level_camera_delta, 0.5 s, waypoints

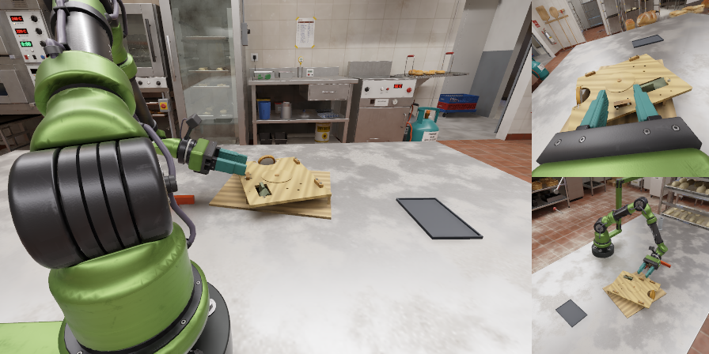R -66 239 586, 95 29 5, 3 6 -100, 45. Camera 314, -1 43 90, 100 1 0

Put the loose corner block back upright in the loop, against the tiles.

R499503502494497495500
